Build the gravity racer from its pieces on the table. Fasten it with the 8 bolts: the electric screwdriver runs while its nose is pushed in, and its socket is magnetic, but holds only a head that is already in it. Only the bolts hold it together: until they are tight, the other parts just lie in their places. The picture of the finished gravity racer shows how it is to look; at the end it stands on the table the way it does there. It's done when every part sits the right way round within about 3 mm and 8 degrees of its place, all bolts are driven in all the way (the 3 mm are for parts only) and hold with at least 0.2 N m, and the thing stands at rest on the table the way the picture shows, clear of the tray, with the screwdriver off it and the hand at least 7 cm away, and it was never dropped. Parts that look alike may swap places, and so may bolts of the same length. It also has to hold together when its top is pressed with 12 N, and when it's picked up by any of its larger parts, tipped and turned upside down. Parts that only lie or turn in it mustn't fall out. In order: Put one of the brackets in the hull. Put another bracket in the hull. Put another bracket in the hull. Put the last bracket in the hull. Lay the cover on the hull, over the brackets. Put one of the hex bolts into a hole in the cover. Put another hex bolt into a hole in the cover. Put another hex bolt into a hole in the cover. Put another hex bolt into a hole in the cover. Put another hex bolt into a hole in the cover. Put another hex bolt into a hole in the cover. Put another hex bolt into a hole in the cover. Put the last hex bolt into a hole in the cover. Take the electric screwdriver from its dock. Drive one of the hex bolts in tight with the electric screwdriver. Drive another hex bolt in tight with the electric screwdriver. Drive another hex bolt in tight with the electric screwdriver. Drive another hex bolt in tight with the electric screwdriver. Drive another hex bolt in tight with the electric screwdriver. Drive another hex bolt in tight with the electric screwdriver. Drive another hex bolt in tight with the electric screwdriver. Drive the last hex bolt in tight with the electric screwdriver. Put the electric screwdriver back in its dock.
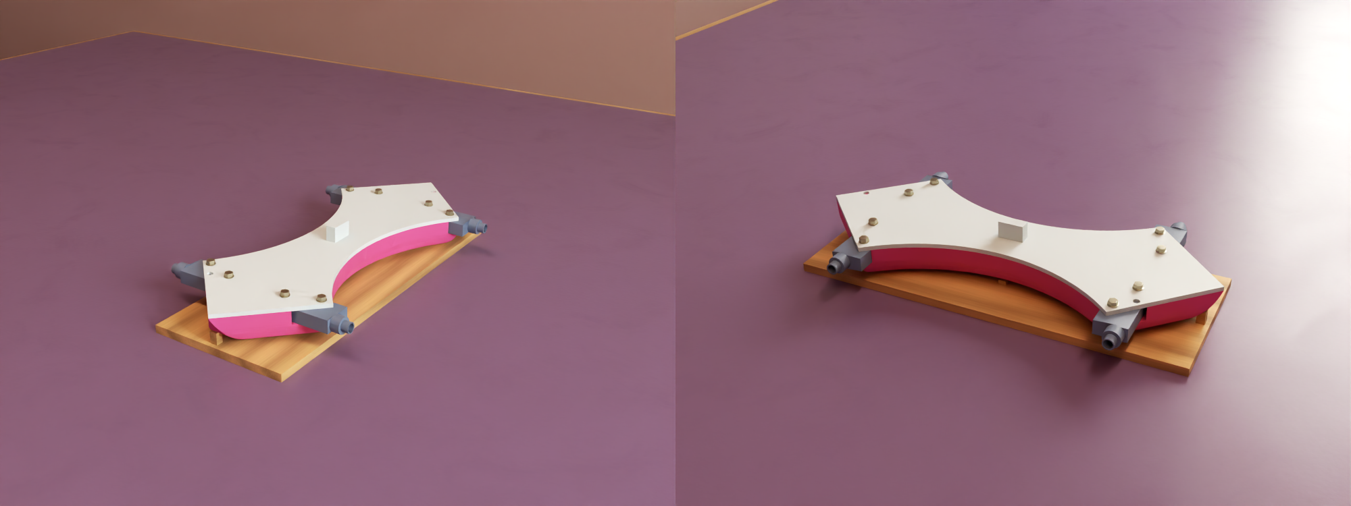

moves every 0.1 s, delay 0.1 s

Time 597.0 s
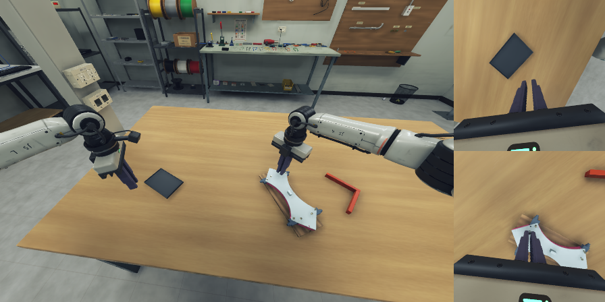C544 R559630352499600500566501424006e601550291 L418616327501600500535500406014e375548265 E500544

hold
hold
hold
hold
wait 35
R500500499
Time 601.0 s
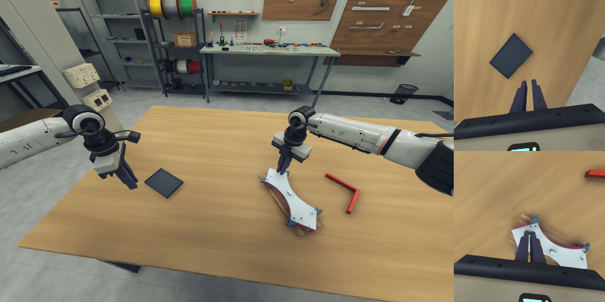C544 R559630352499600500566501424006e601550291 L418616327501600500535500406014e375548265 E500544

R500498499
R499496500
R498493501501500499500
R498494500
R498496500
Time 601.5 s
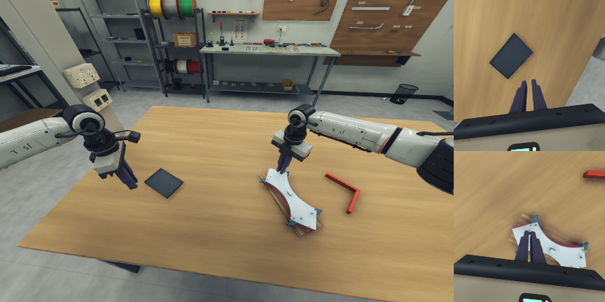C544 R559628352500600501566500425006e601549291 L418616327501600500535500406014e375548265 E500544

R499497500500500499500
hold
hold
hold
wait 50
R500502500501500501500
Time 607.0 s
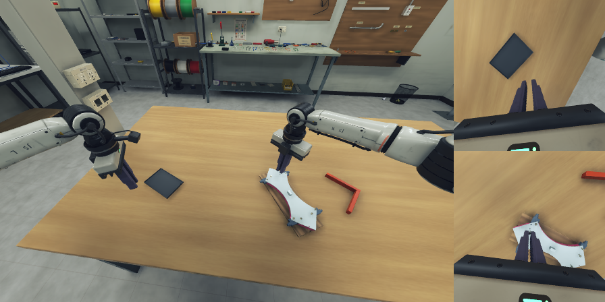C544 R558627352501600501566500425006e601548291 L418616327501600500535500406014e375548265 E500544

R501505500503500503500
R502506500504500504500
R502505501504500504500
R501504501503500502500
R501502500
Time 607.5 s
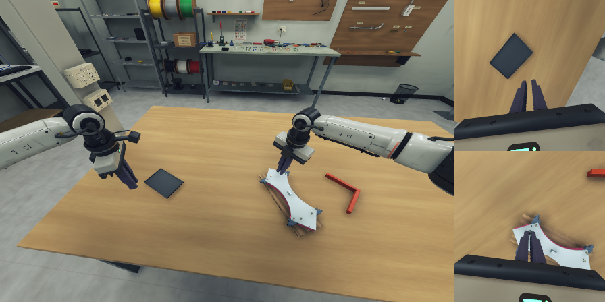C544 R559630352496600507565508425006e605550288 L418616327501600500535500406014e375548265 E500544

hold
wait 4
R500500501
hold
hold
hold
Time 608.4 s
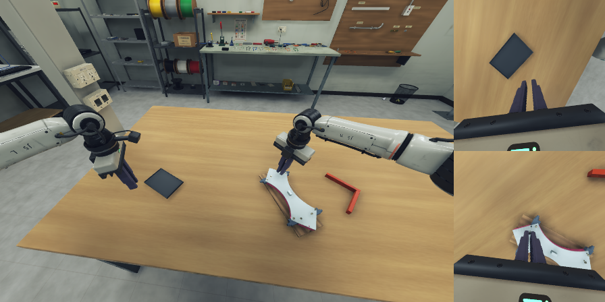C544 R559630352496600507565508425006e605550288 L418616327501600500535500406014e375548265 E500544

hold
hold
R499500500
R498500500499500500500
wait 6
R501501499
R502501499
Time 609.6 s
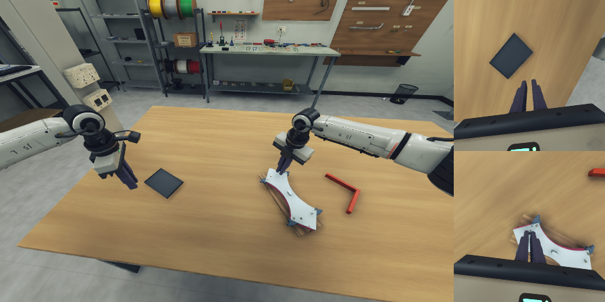C544 R559630352496600506565507425006e605550288 L418616327501600500535500406014e375548265 E500544

hold
hold
hold
hold
hold
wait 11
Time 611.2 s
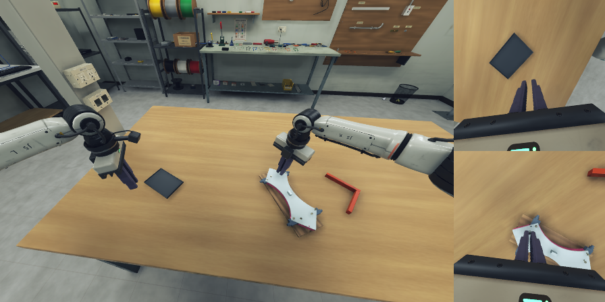C544 R559630352496600506565507425006e605550288 L418616327501600500535500406014e375548265 E500544

hold
hold
hold
hold
hold
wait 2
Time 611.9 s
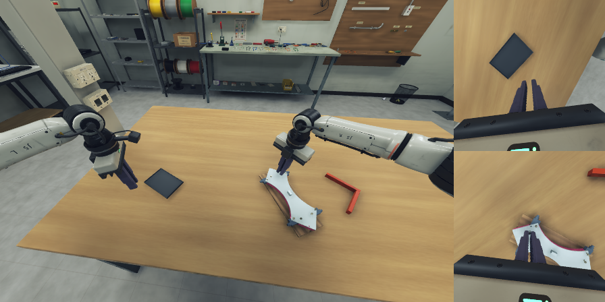C544 R559630352496600506565507425006e605550288 L418616327501600500535500406014e375548265 E500544

hold
hold
hold
hold
hold
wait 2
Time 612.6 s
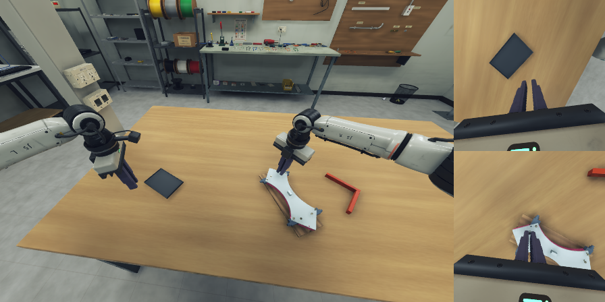C544 R559630352496600506565507425006e605550288 L418616327501600500535500406014e375548265 E500544

R500500501
hold
hold
hold
hold
hold
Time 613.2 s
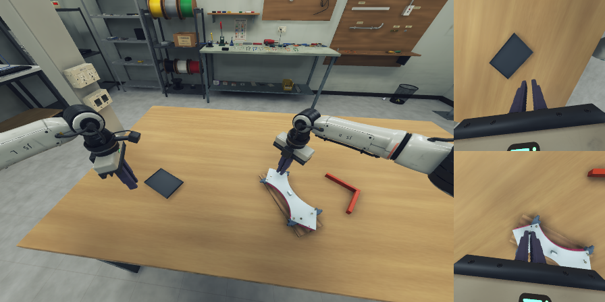C544 R559630352496600506565507425006e605550288 L418616327501600500535500406014e375548265 E500544

hold
hold
hold
R499501500
R499502501
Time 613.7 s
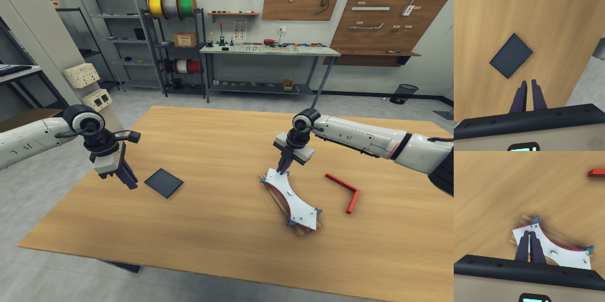C544 R559630352496600506565507425006e605550288 L418616327501600500535500406014e375548265 E500544

hold
R500500500500500501500
hold
hold
hold
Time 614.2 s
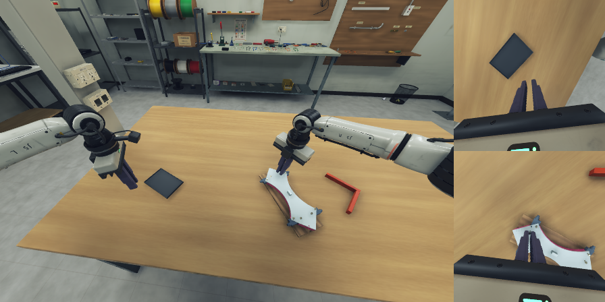C544 R559630352495600506565508425006e605550288 L418616327501600500535500406014e375548265 E500544

hold
hold
hold
hold
hold
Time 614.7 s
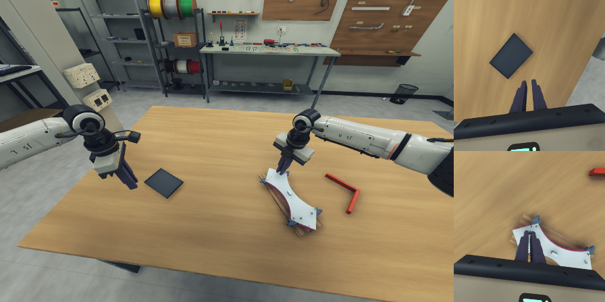C544 R559630352495600506565508425006e605550288 L418616327501600500535500406014e375548265 E500544

hold
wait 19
R500501500
R500502500
R500503500
R500503500
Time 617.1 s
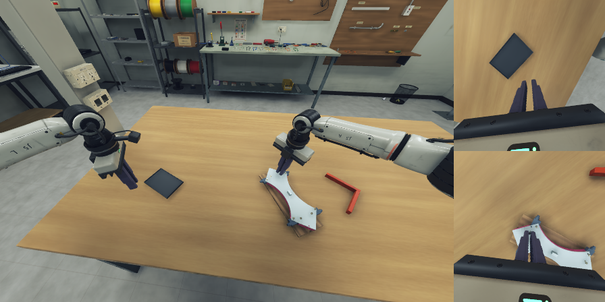C544 R559631352495600506565508425006e605551288 L418616327501600500535500406014e375548265 E500544

R500502500
R500502500
R500502500
R500503500
R500503500
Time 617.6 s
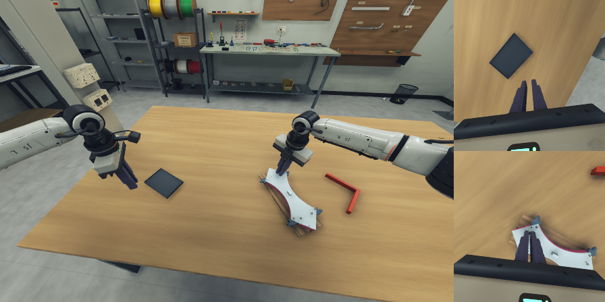C544 R559632352495600506565508425006e604551288 L418616327501600500535500406014e375548265 E500544

R500504500
R500503500
R500502500
hold
hold
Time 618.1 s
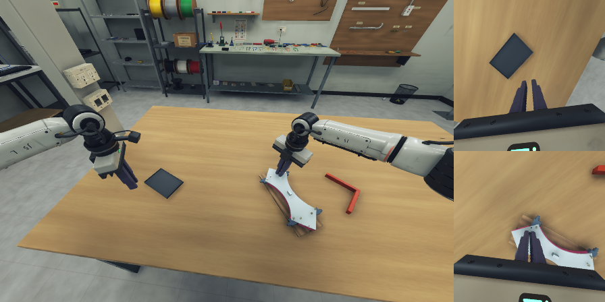C544 R559633353495600506565508425006e604552289 L418616327501600500535500406014e375548265 E500544

R500503500
hold
hold
hold
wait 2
Re499515497
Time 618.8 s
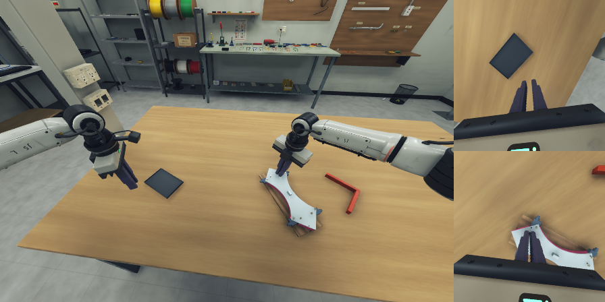C544 R559633353495600506565508425006e604552289 L418616327501600500535500406014e375548266 E500544

hold
hold
hold
hold
hold
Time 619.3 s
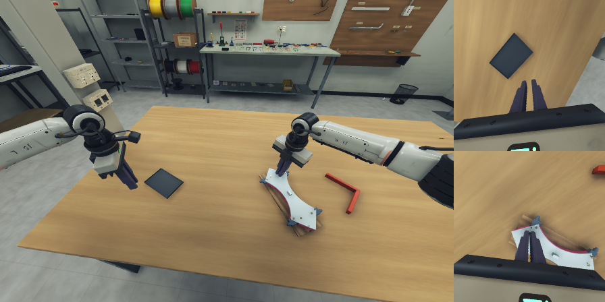C544 R559633353495600506565508425006e604555288 L418617327501600500535500406014e375548266 E500544

hold
hold
hold
hold
hold
hold
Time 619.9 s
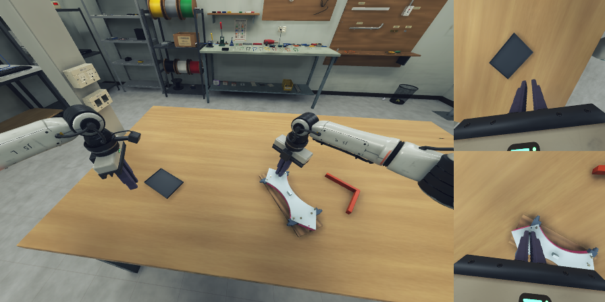C544 R559633353495600506565508425006e604555288 L418617327501600500535500406014e375548265 E500544

hold
hold
hold
hold
hold
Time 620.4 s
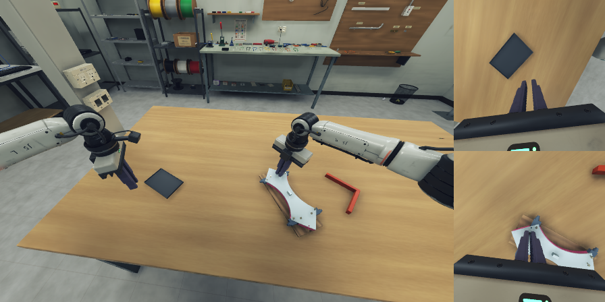C544 R559633353495600506565508425006e604555288 L418617327501600500535500406014e375548265 E500544

hold
hold
hold
hold
hold
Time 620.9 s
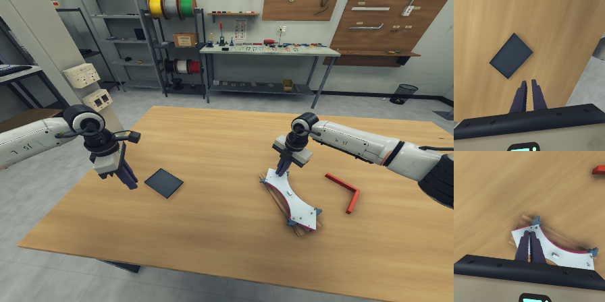C544 R559633353495600506565508425006e604555288 L418617327501600500535500406014e375548265 E500544

hold
hold
hold
hold
hold
hold
